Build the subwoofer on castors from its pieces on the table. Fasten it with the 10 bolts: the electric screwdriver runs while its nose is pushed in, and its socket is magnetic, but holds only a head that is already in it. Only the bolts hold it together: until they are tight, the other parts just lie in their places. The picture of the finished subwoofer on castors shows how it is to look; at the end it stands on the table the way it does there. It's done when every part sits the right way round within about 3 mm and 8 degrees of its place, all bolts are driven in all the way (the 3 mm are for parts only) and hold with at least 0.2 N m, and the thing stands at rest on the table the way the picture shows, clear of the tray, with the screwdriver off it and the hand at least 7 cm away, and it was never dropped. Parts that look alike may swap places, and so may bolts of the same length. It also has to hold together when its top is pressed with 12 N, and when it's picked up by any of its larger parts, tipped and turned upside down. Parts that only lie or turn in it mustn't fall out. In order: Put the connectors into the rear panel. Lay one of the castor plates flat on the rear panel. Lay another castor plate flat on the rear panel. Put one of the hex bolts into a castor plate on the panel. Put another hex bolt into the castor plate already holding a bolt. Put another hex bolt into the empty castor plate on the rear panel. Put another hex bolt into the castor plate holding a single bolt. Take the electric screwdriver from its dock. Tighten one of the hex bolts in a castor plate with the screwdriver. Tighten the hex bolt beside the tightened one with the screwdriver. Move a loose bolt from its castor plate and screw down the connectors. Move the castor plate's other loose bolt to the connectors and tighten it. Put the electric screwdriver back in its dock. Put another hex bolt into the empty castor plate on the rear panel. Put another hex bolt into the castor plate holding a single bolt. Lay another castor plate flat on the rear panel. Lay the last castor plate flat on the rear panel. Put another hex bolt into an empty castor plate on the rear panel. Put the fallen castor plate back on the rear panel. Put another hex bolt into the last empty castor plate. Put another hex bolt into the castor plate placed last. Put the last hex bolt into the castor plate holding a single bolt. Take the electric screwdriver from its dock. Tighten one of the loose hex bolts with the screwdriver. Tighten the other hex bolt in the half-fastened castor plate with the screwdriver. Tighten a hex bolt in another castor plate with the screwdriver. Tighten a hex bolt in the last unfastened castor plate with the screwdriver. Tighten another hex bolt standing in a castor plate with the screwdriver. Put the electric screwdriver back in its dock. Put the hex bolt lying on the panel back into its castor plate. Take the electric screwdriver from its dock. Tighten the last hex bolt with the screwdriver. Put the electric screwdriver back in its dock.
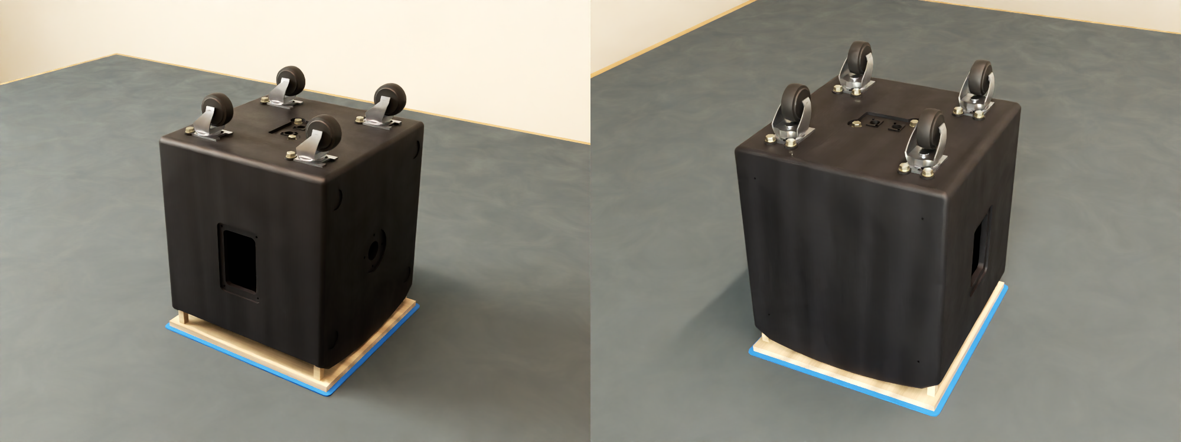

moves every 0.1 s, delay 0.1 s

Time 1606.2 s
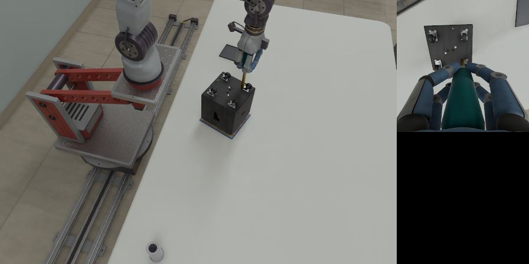C558 R540679431499600501558499581009t520488645i518513646m482506643r482494643e460578461

hold
hold
R500503500t499512494m500488493r500511494
hold
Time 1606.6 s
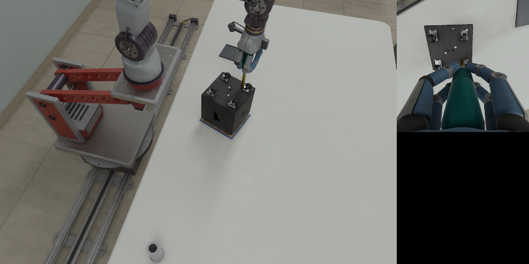C558 R540679431499600502558499582010t520488646i518513646m482506643r482494643e460578461

Ri500482491m500488493r500512493
Rt498512494i500481490m500487493r500513493
Rt498513494i500480490r500514493
Rm500486493
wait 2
Rm500487493
R499501500
R499499500t498512494i500481491r500513493
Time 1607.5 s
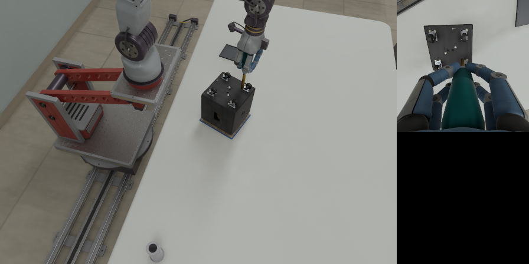C558 R540679431499600502558499581009t520488645i518513646m482506643r482494643e460578461

R500492500
R503484501
R505477502
R508475502m500488493
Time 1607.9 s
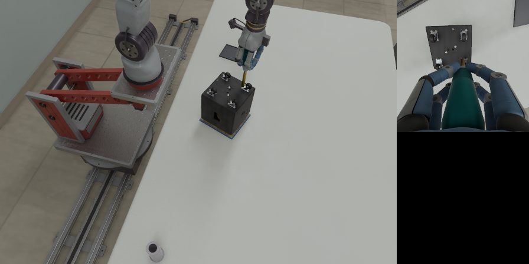C558 R541674431499600501558499581009t520488645i518513646m482506643r482494643e459578461

R508479502501500501500
R507486503
R504492503
R502496502
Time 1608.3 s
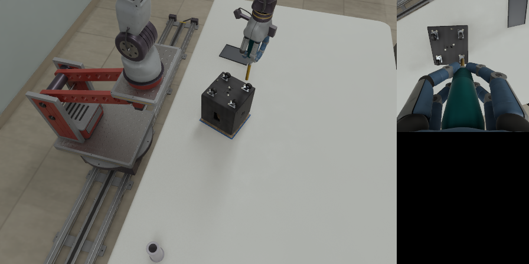C558 R544667432498600502558499581009t520488645i518513646m482506643r482494643e460578462

hold
hold
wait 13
R500500500
R499504501
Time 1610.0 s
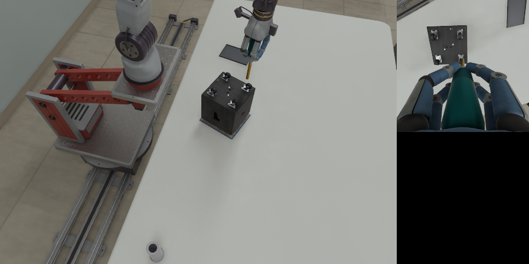C558 R544667432498600502558499581009t520488645i518513646m482506643r482494643e460578462

R497509503499500499500
R496512504
R496512504
R498511502
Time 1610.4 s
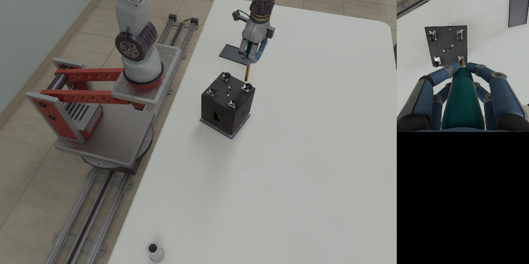C558 R543671434499600501558499581009t520488645i518513646m482506643r482494643e459578462

R499510501
R500509500
R500507500
hold
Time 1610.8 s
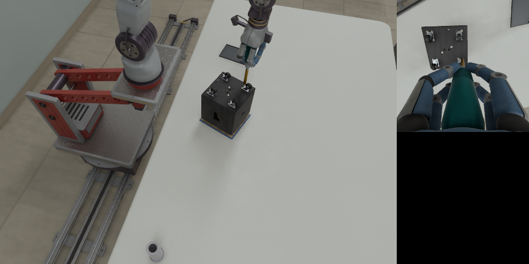C558 R542676434499600501558499581009t520488645i518513646m482506643r482494643e460578462

hold
hold
R500499500
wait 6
R500500500
hold
R500501500
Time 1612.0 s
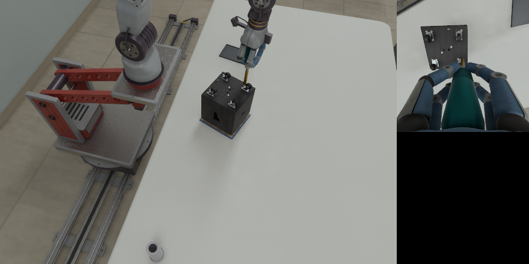C558 R543676434499600501558499581009t520488645i518513646m482506643r482494643e460578462

hold
R500501500
hold
hold
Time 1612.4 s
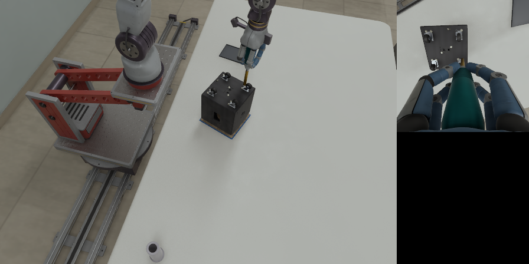C558 R543677434499600501558499581009t520488645i518513646m482506643r482494643e461578462

R499501500
hold
R500502500
R500503500
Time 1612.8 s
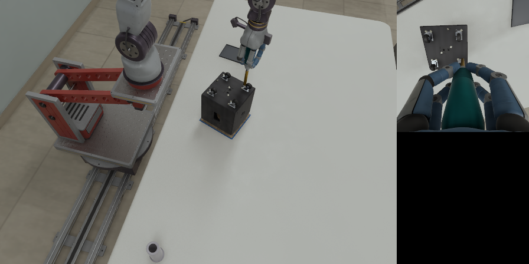C558 R543677434499600502558499581009t520488645i518513646m482506643r482494643e460578462

hold
R500503500
hold
R500503500
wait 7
R499503500
hold
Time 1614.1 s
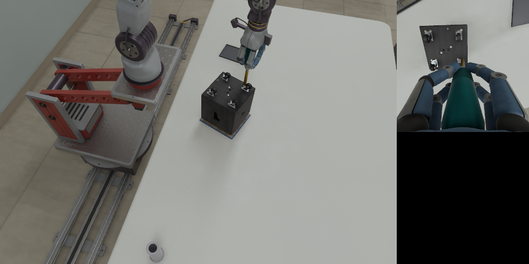C558 R543677434499600502558499581009t520488645i518513646m482506643r482494643e461578462

R500503500
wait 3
R500504500
hold
R500503500
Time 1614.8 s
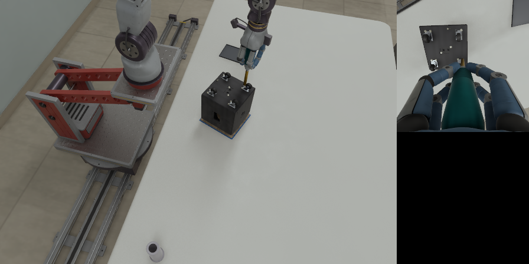C558 R543678434499600502558499581009t520488645i518513646m482506643r482494643e461578462

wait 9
R499504500
hold
R500503500
hold
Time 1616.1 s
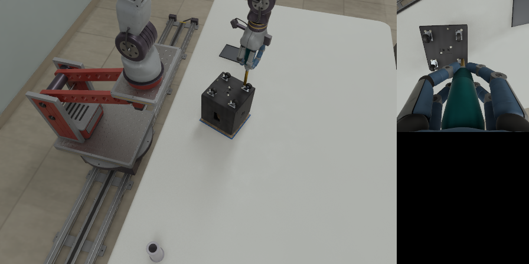C558 R543678434499600502558499581009t520488645i518513646m482506643r482494643e461578462

hold
Rm500487493
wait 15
R500503500
hold
R500503501
hold
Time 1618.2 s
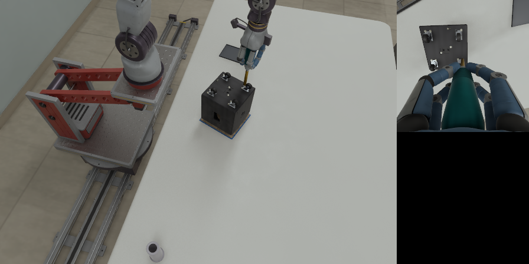C558 R543678434499600502558499581009t520488645i518513646m482506643r482494643e461578462

R499503501
hold
R498503500
R498503499
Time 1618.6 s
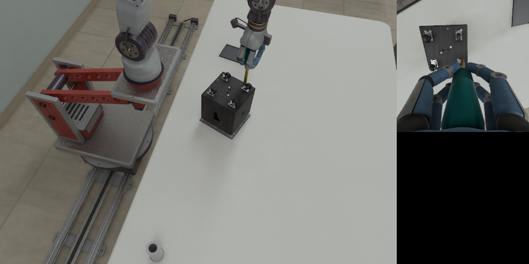C558 R543678434499600501558499581009t520488645i518513646m482506643r482494643e461578462

R499503499
R500503499
R500503499
R501503499
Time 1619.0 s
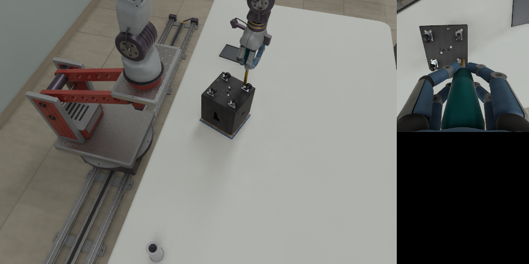C558 R542678434500600502558499581009t520488645i518513646m482506643r482494643e460578462

hold
R501503500
R501503501
R501503501499500500500
